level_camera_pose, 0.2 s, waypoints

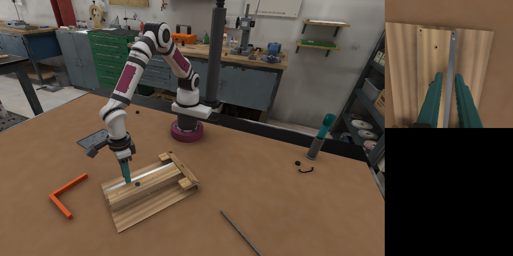R -206 519 469, 0 100 0, -55 0 84, 19. Camera 599, 2 55 83, 100 -4 0
R449630367500600500445500584019

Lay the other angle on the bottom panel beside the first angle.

R455626365500600500453500588020
